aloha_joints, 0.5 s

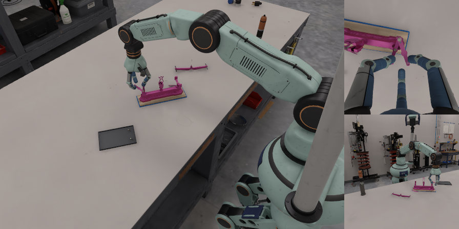R joints -2 59 46 0 66 -32, 661 28 87, 0 0 -100, 83 56 0, 32, tips 0 -24 147, 21 12 147, -20 12 146. Torso joints 253. Base. Camera -14 649 836, 42 -54 -73, -79 -61 -1
[-0.038, 1.024, 0.807, -0.002, 1.150, -0.560, 0.22, 0.000, -0.024, 0.147, 0.021, 0.012, 0.147, -0.020, 0.012, 0.146, 0.253, 0.000, 0.000, 0.000]

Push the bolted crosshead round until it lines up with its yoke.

[-0.038, 1.029, 0.798, -0.001, 1.154, -0.611, 0.11, 0.000, -0.024, 0.147, 0.009, 0.003, 0.141, -0.021, 0.012, 0.146, 0.253, 0.000, 0.000, 0.000]
